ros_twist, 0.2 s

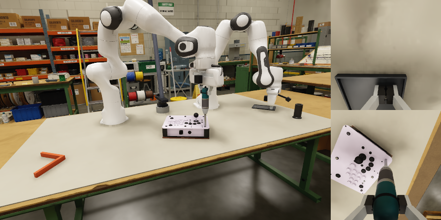R 523 58 995, 0 1 -100, 98 17 0, 34. L 319 711 776, 0 0 -100, 61 -79 0, 2. Camera 1278 -384 1172, -91 29 -29, 32 95 -5

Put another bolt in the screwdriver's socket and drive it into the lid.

right_twist: {linear: {x: 0.000, y: 0.002, z: 0.025}, angular: {x: 0.00, y: 0.00, z: 0.00}}
right_gripper: {position: 0.000}
left_twist: {linear: {x: -0.004, y: -0.002, z: 0.030}, angular: {x: 0.00, y: 0.00, z: 0.00}}
left_gripper: {position: 0.000}
